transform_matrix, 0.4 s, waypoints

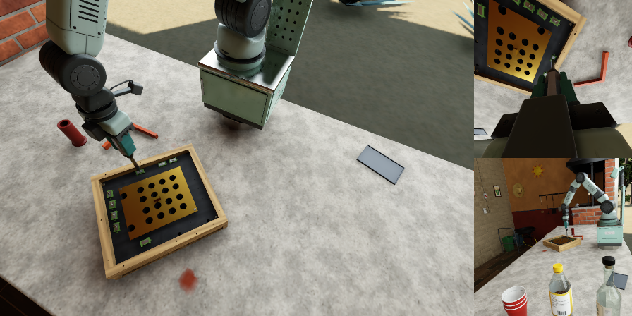R 429 -146 183, 0 0 -100, -2 -100 0, 29. Camera 604 231 644, -51 -19 -84, -44 89 6
matrix: 1.000 -0.025 0.003 0.429 -0.025 -1.000 -0.002 -0.146 0.003 0.002 -1.000 0.183; gripper: 0.029

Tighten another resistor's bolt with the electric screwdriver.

matrix: 1.000 -0.025 0.004 0.430 -0.025 -1.000 -0.001 -0.146 0.004 0.001 -1.000 0.181; gripper: 0.000
